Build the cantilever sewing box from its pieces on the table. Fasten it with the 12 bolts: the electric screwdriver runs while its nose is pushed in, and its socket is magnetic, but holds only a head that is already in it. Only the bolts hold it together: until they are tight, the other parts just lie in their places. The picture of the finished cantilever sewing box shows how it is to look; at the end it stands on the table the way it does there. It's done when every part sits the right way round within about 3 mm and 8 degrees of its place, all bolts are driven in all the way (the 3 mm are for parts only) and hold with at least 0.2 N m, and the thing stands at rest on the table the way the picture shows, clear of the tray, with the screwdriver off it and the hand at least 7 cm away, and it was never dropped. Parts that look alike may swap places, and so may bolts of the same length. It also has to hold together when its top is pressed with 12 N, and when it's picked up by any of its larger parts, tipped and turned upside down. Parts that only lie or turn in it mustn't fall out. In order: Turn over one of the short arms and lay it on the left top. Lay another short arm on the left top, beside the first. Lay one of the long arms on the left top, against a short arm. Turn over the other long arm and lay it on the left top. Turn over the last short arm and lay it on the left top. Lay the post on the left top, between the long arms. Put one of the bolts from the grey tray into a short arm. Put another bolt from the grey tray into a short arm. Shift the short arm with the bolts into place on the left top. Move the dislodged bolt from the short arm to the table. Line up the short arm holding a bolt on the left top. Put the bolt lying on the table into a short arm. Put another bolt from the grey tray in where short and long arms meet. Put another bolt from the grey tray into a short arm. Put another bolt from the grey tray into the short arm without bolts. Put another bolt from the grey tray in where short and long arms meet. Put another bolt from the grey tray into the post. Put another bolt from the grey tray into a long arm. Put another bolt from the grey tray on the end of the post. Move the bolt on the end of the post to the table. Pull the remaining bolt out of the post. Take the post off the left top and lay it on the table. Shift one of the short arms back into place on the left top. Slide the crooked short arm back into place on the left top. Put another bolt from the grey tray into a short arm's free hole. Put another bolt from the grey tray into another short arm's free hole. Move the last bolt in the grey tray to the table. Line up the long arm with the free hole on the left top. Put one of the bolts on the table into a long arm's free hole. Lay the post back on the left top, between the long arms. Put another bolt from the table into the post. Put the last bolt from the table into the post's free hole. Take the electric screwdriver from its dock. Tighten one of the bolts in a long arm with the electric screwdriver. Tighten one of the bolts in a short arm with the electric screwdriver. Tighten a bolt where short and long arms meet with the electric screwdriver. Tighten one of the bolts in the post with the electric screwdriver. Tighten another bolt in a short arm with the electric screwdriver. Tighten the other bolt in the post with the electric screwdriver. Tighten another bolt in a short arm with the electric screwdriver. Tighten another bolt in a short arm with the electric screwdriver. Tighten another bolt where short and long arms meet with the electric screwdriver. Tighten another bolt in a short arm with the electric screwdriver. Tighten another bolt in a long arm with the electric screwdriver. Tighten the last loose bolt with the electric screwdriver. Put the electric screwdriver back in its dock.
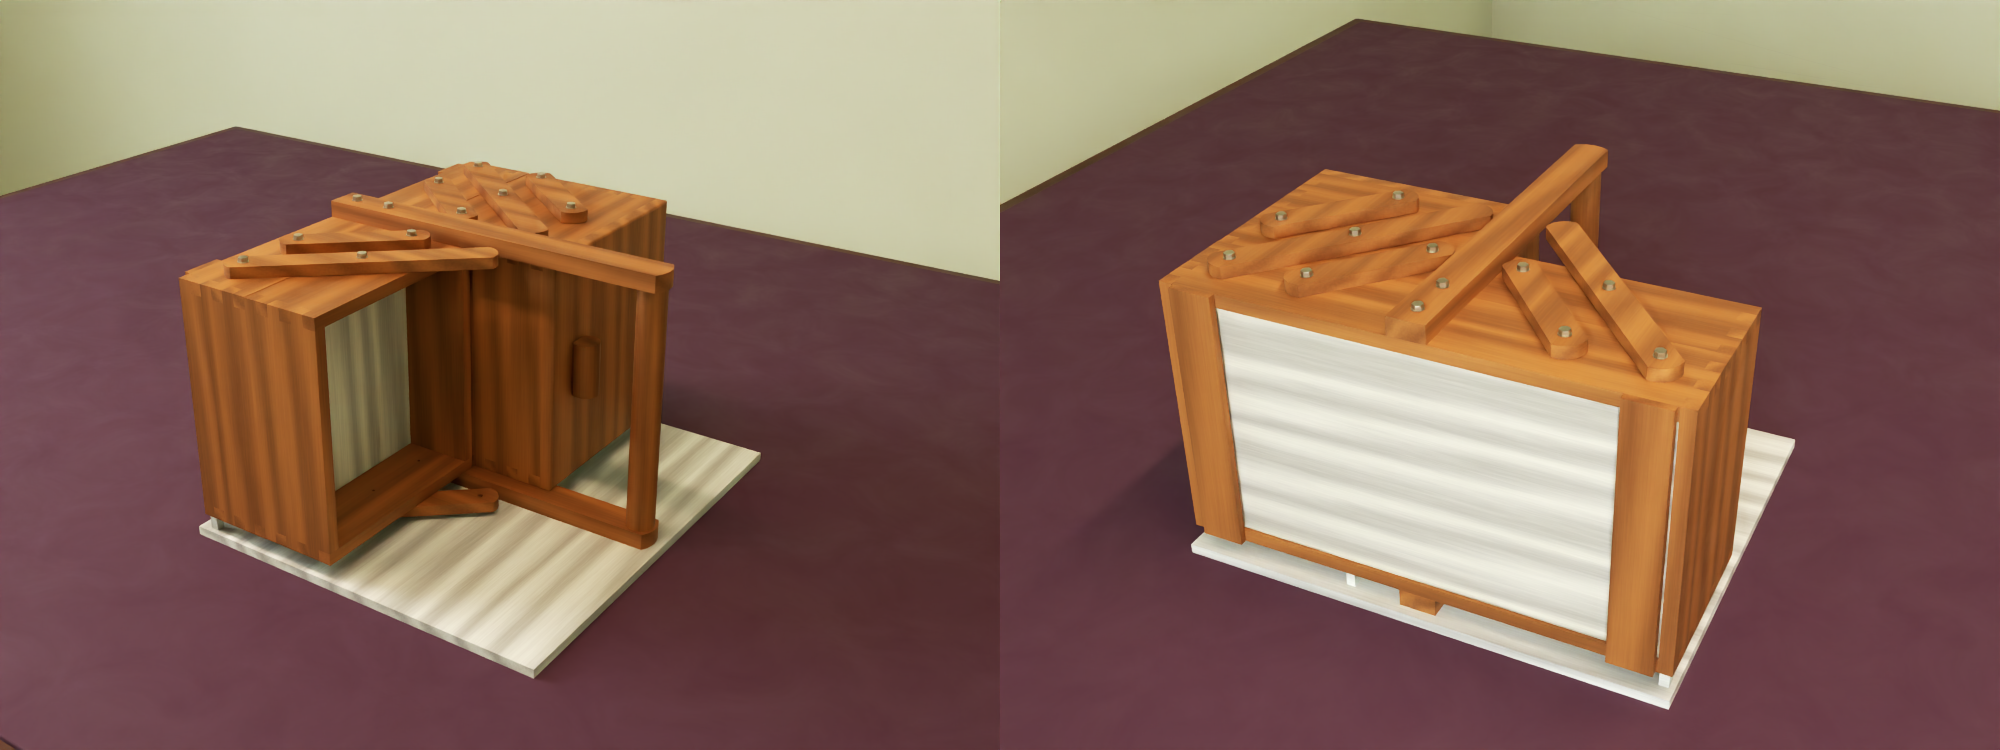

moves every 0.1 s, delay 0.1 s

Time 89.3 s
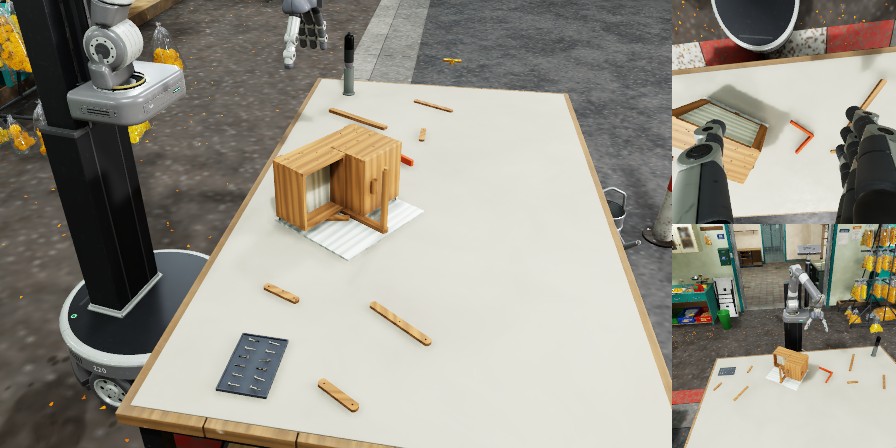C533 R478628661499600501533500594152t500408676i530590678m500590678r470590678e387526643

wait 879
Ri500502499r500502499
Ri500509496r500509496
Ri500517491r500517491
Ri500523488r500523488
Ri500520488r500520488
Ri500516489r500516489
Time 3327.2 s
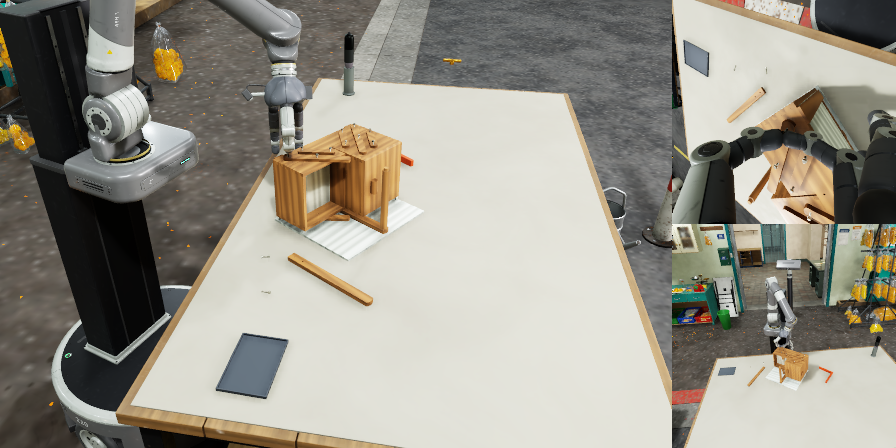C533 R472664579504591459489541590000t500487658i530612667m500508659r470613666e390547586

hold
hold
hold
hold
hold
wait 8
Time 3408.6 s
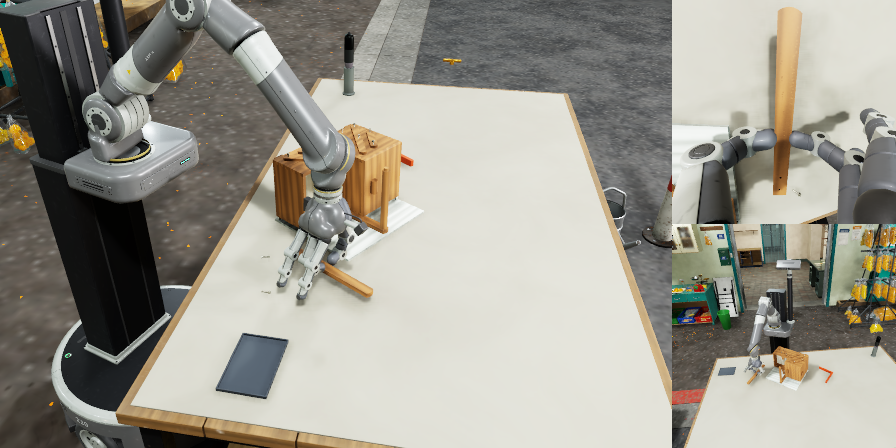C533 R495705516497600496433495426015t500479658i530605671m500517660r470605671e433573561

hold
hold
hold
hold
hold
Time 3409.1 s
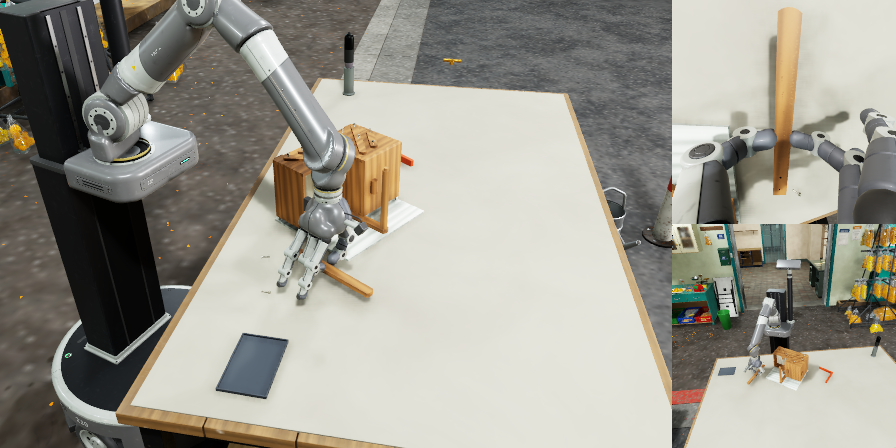C533 R495705516497600496432495426015t500479658i530605671m500517660r470605671e437574568

hold
hold
hold
hold
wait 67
R500498500
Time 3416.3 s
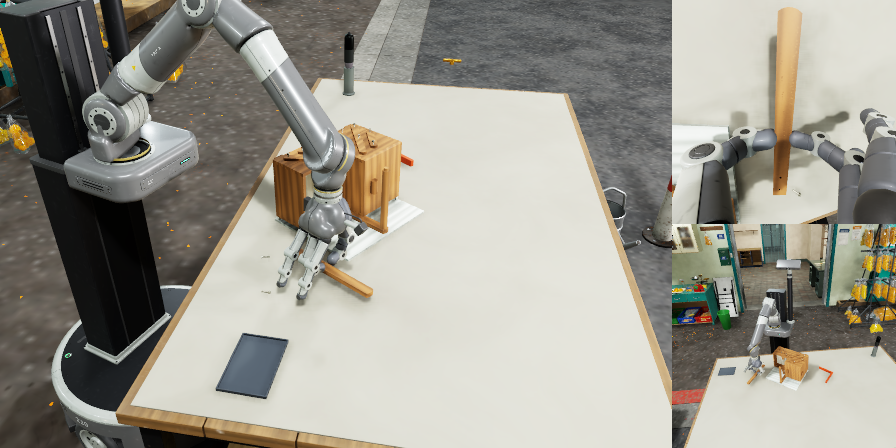C533 R495705516497600496432495426015t500479658i530605671m500517660r470605671e437574568

R501493502
R501486504500500501500
R501476507
R502467510
R502458512
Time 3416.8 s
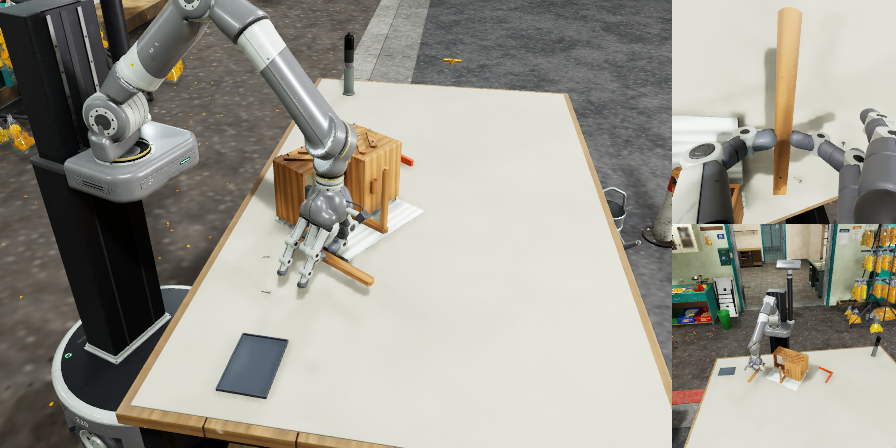C533 R496696519496600496433494426015t500479658i530605671m500517660r470605671e435571570

R503453514501500501500
R503451515
R504452515501500502500
R505454516502500502500
R506458520
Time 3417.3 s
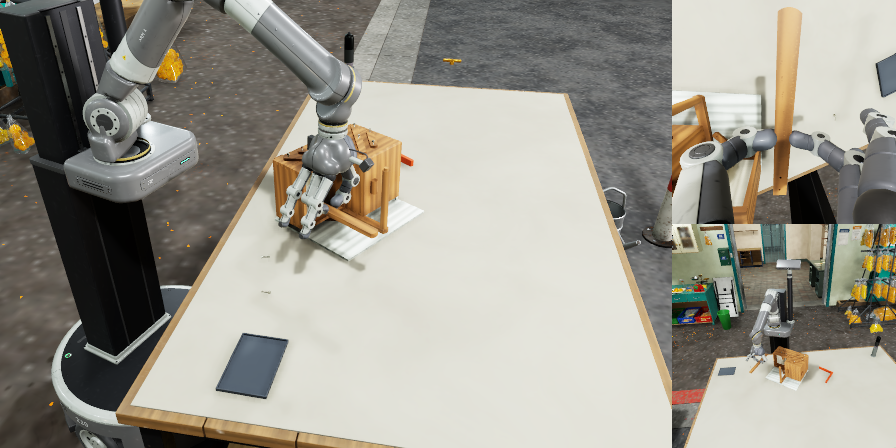C533 R498670527495600497432494427015t500479658i530605671m500517660r470605671e425562577

R506464525502500502500
R507472533
R509482540502500503500
R509489545503500503500
R510494547503500503500
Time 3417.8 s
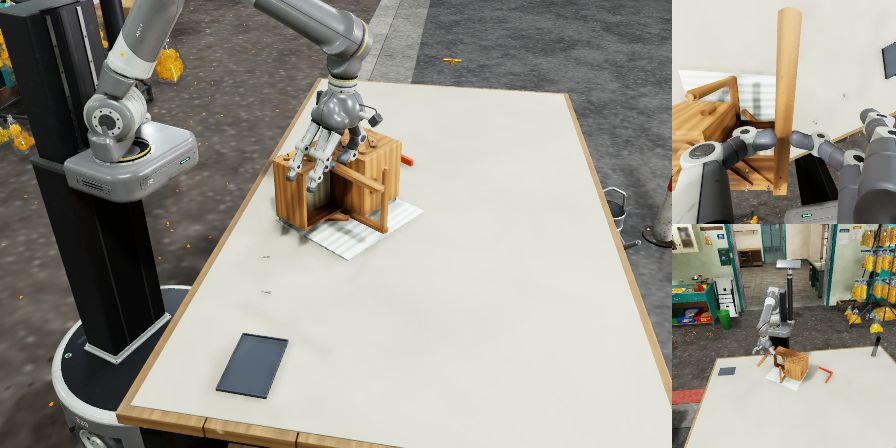C533 R502654545492600500432495427015t500479658i530605671m500517660r470605671e420559582

R510495547503501503500
R510496548503501503500
R510497548503500502500
R510498543502500502500
R508500536502500502500
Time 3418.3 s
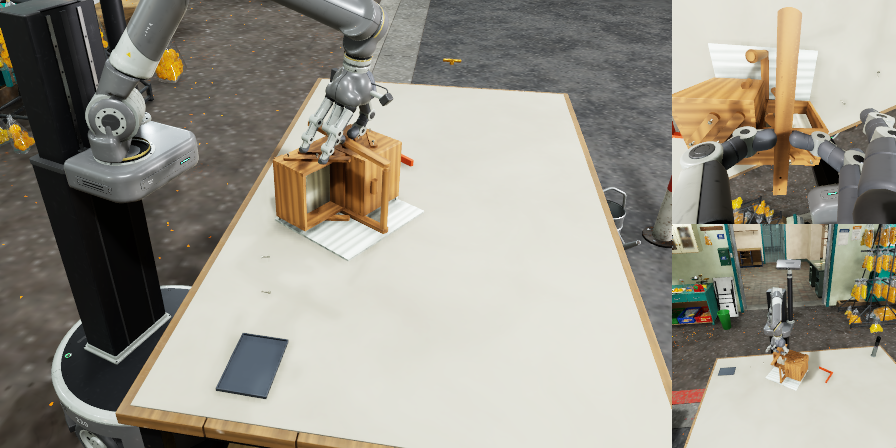C533 R507652571488599505432495427015t500479658i530605671m500517660r470605671e422560589

R506502526502500501500
R503502517
R501501508501500500500
hold
R500500500
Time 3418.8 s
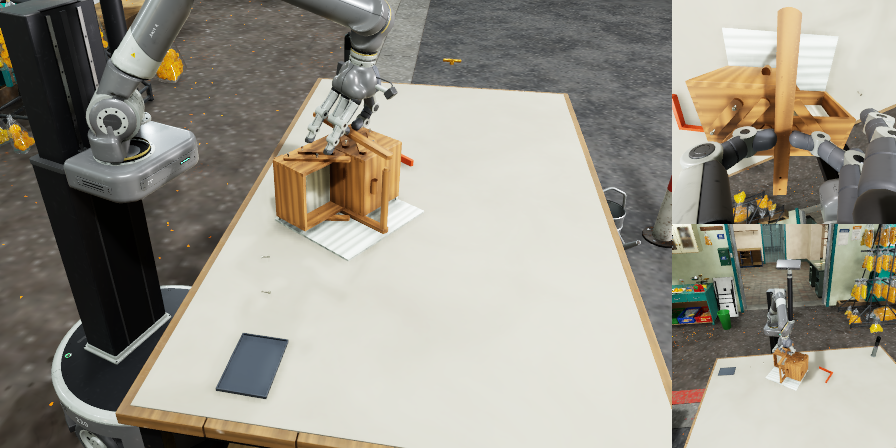C533 R510653582486599506432495427015t500479658i530605671m500517660r470605671e425562593

hold
hold
hold
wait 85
R500504500
R500509500
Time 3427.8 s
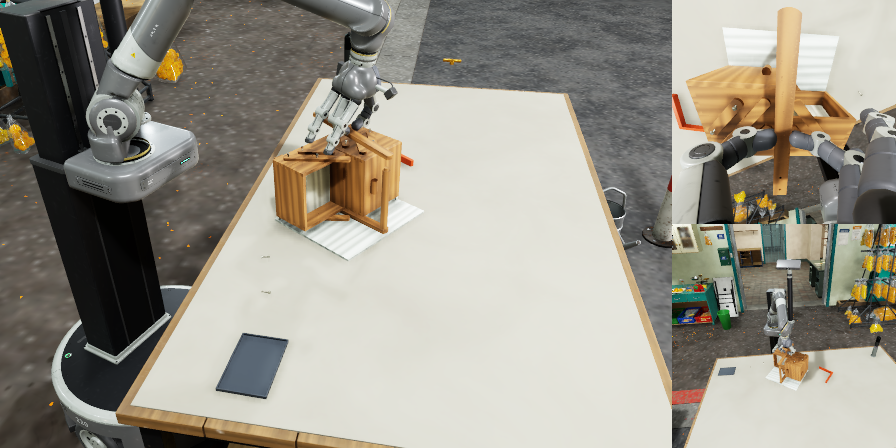C533 R510653582486599507432495427015t500479658i530605671m500517660r470605671e425562593

R500511500
R500510500
R500508500
R500506500
hold
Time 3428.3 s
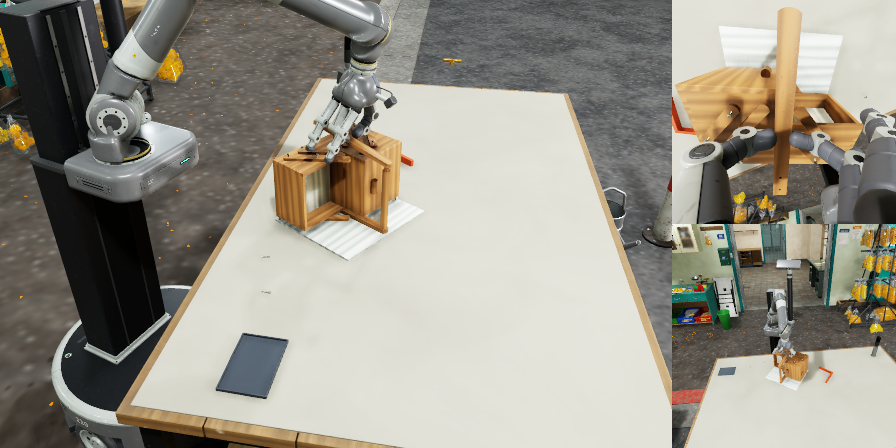C533 R510658582486599507432495427015t500479658i530605671m500517660r470605671e426563593

hold
R500500500
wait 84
R500500500501500501500
R500501500
R500503499500500500500
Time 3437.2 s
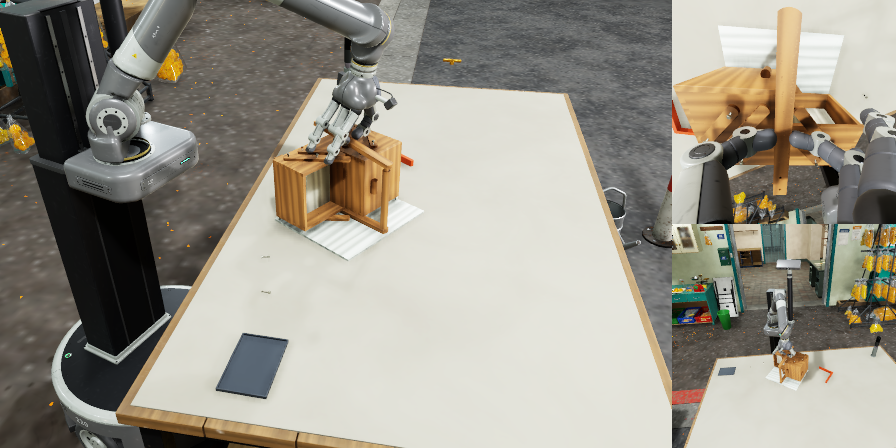C533 R510659582485599507432495427015t500479658i530605671m500517660r470605671e427563593

R499503500
R500502500
R500502501
R499501501
R498500501
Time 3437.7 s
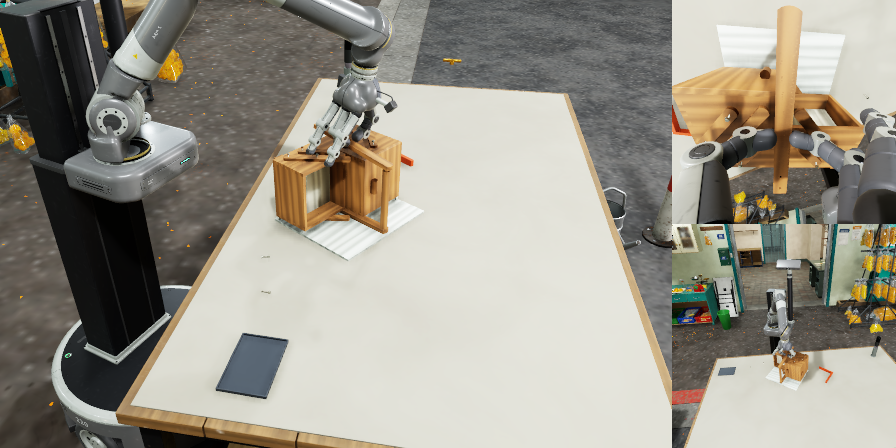C533 R510660582485599507432495427015t500479658i530605671m500517660r470605671e427563593

R498500501
R499501501
R499502501499500499500
R499504501498500498500
R499505501497500497500
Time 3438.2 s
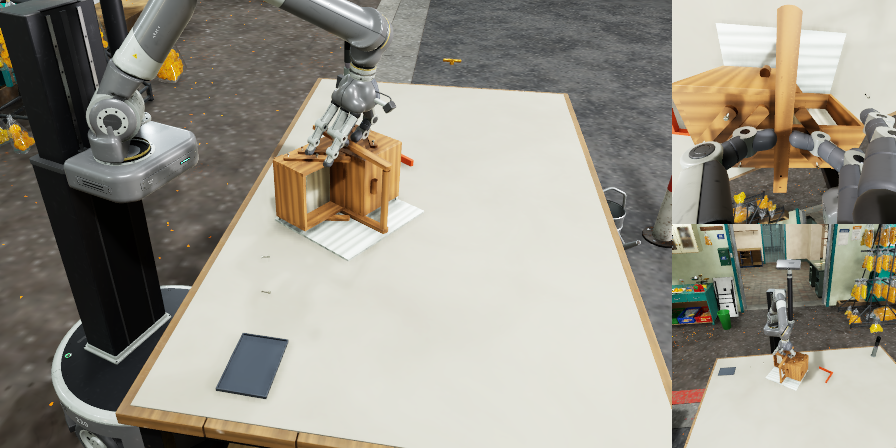C533 R509661583486599507432495427015t500479658i530605671m500517660r470605671e426563593

R499505501497500496500
R499504500497500496500
R499504500497500497500
R499505500497500497500
R500505500497500497500
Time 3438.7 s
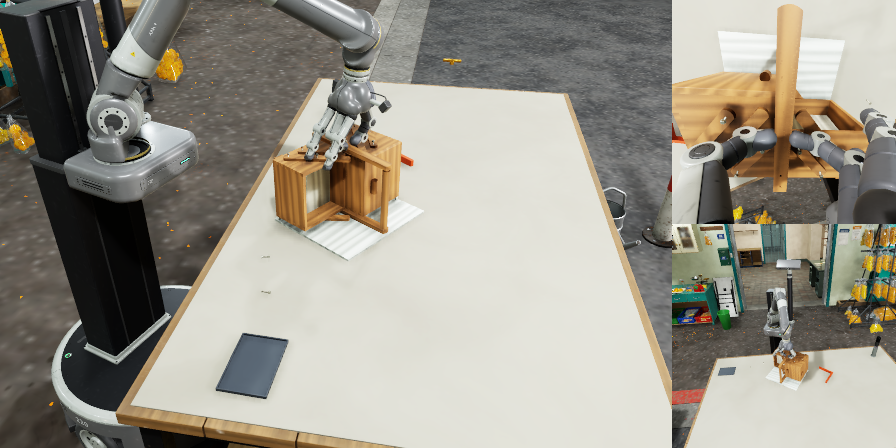C533 R509664583492600501432495427015t500479658i530605671m500517660r470605671e423561595

R500504500497500497500
R500503500498500498500
hold
R500501500499500499500
hold
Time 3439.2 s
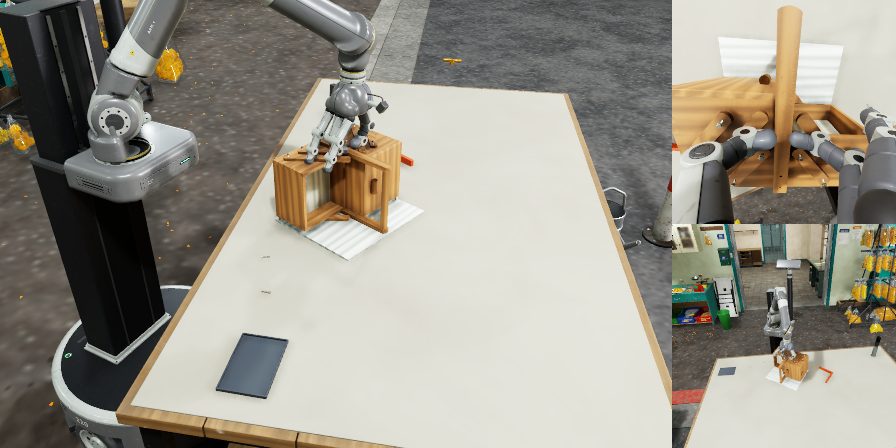C533 R509666583496600497431495427015t500479658i530605671m500517660r470605671e421560597

hold
hold
hold
hold
hold
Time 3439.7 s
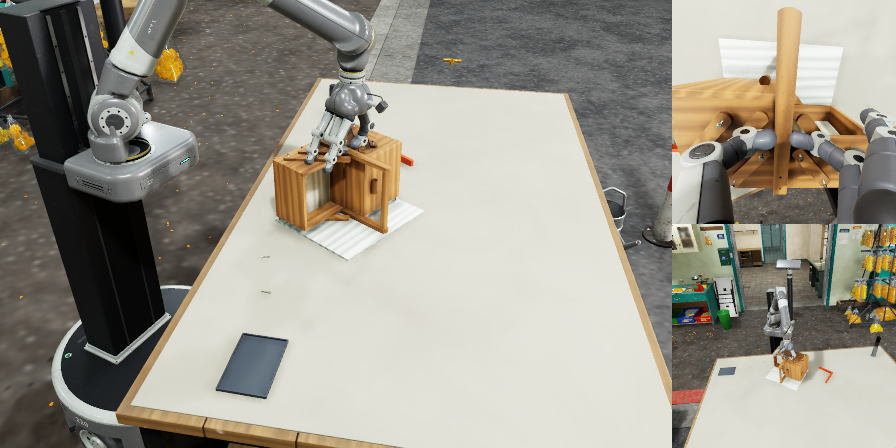C533 R509666583497600496431495428015t500479658i530605671m500517660r470605671e421559597

hold
hold
hold
hold
hold
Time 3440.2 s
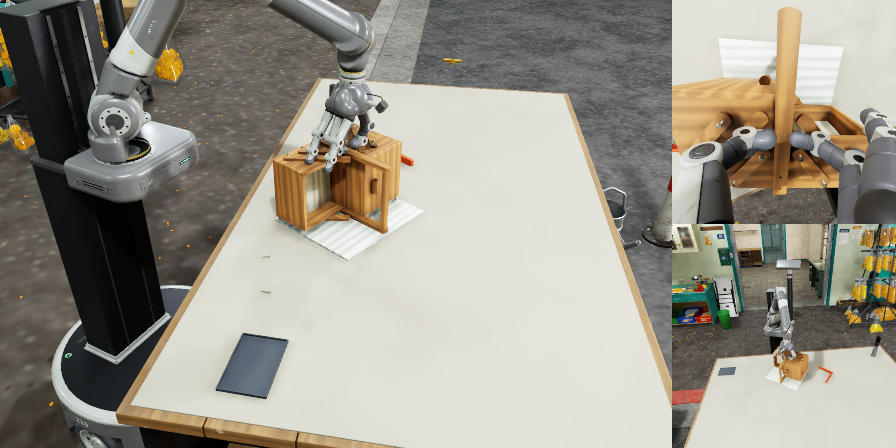C533 R509666583497600496431495428015t500479658i530605671m500517660r470605671e421559597

hold
hold
hold
hold
hold
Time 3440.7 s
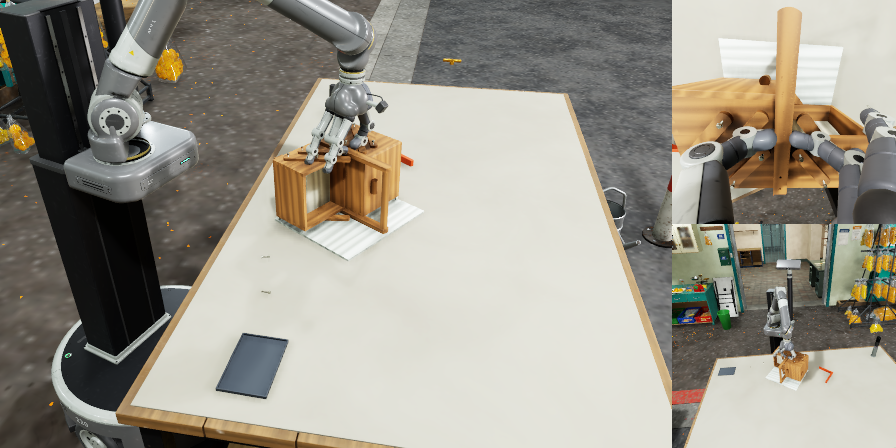C533 R509666583497600496431495428014t500479658i530605671m500517660r470605671e421559597

hold
hold
hold
hold
Rm500496498
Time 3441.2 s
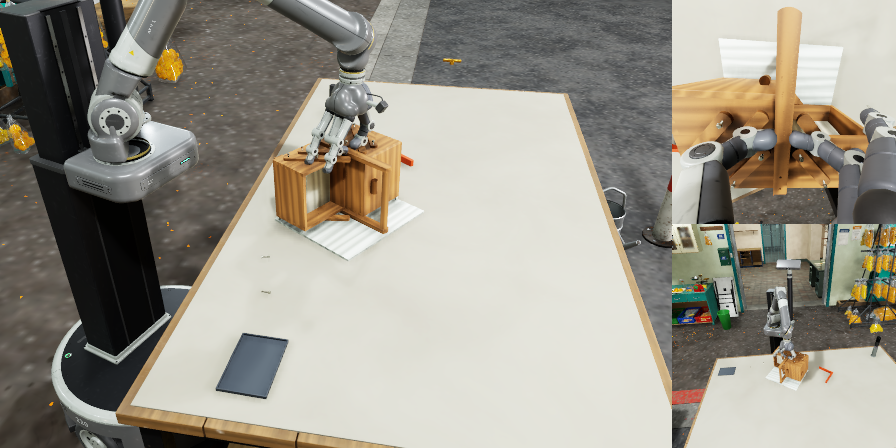C533 R509666583497600496431495428014t500479658i530605671m500517660r470605671e421559597

hold
hold
hold
hold
hold
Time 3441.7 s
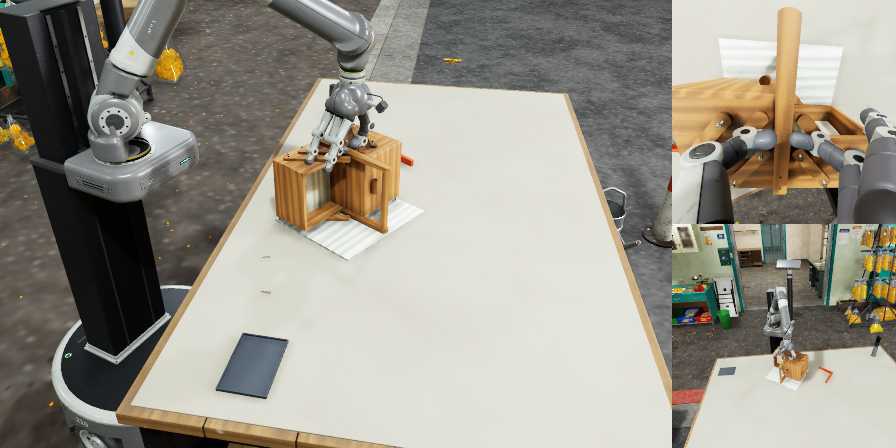C533 R509666583497600496431495428014t500479658i530605671m500517660r470605671e421559597

hold
hold
hold
hold
hold
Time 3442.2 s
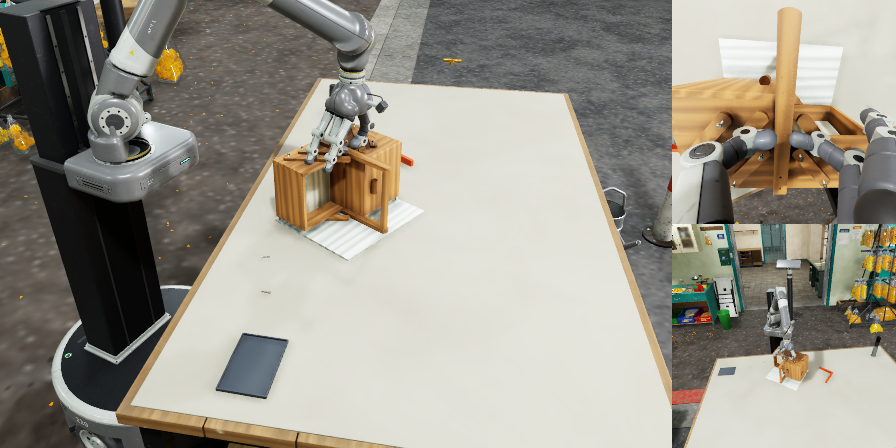C533 R509666583497600496431495428014t500479658i530605671m500517660r470605671e421559597

hold
hold
hold
hold
hold
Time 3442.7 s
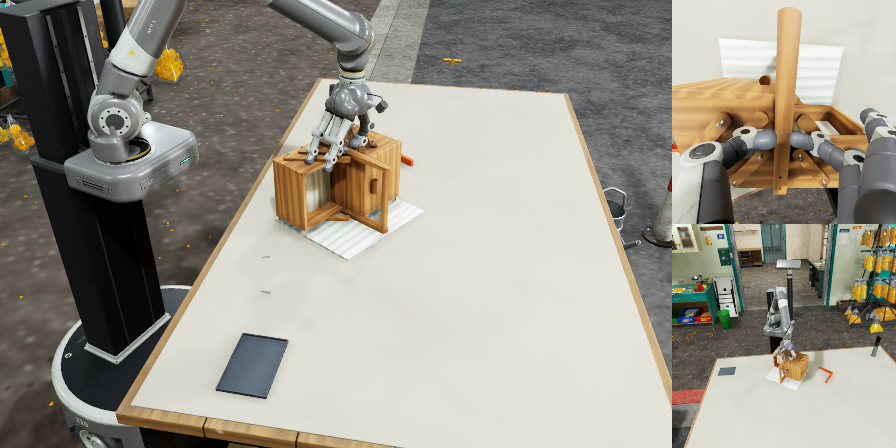C533 R509666583497600496431495428014t500479658i530605671m500516660r470605671e421559597

hold
hold
hold
hold
hold
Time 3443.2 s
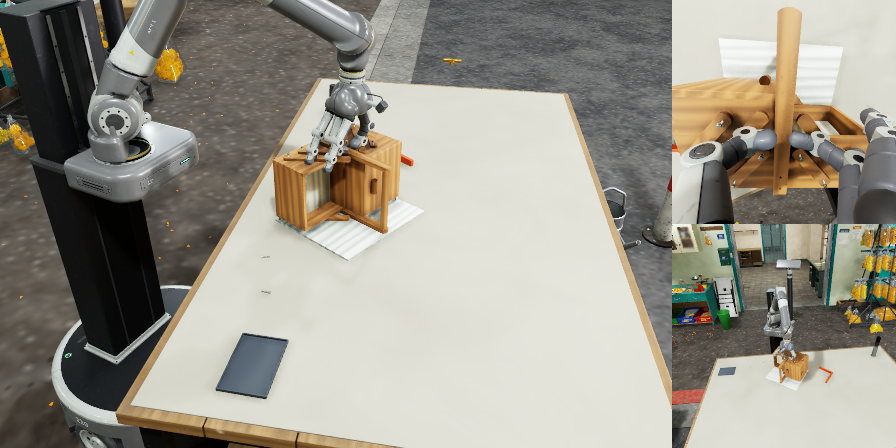C533 R509666583497600496431495428014t500479658i530605671m500516660r470605671e421559597

hold
hold
hold
hold
hold
hold
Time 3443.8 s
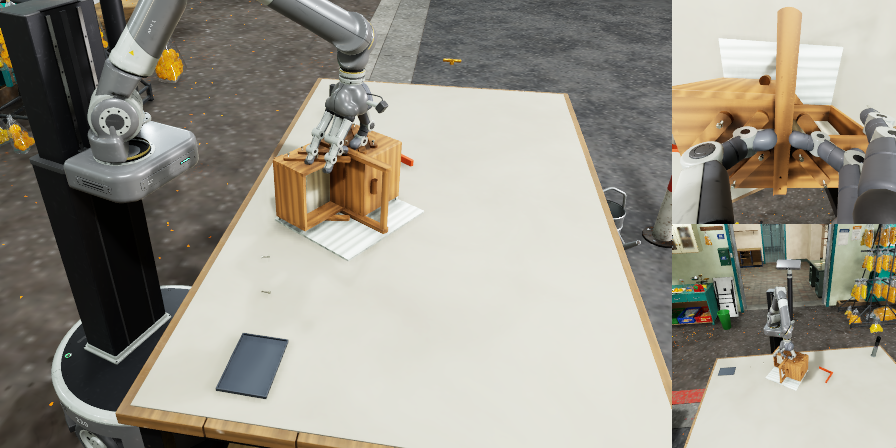C533 R509666583497600496431495428014t500479658i530605671m500516660r470605671e421559597

hold
hold
hold
hold
hold
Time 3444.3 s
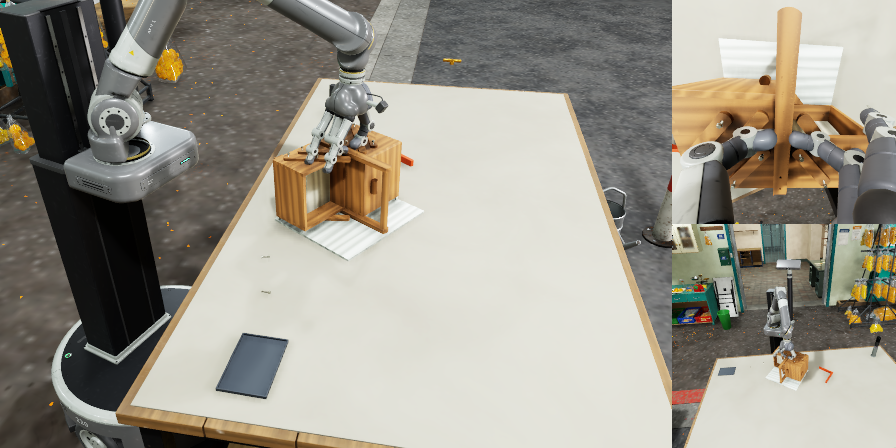C533 R509666583497600496431495428014t500479658i530605671m500516660r470605671e421559597

hold
hold
hold
hold
hold
